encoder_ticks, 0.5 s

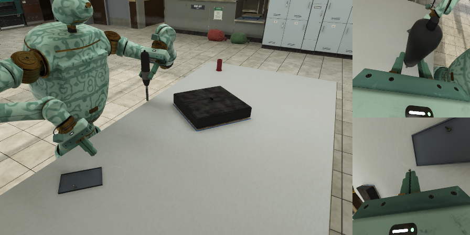R joints 67 82 -70 137 74 -64 -56, 451 -282 839, 47 24 -85, -58 -64 -50, 2. L joints 81 27 -41 105 127 -102 12, 499 18 1053, 0 -76 -65, -100 0 0, 35. Torso joints 220. Base. Camera 1084 -761 1407, -43 75 -50, 87 49 0
2805,2983,1251,3605,2891,1316,1414,2,2968,2353,1579,3247,3496,889,2188,35,220,0,0,2048

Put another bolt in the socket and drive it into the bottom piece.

2783,2887,1172,3668,2433,1475,1234,0,2968,2355,1580,3248,3497,889,2187,26,220,0,0,2048
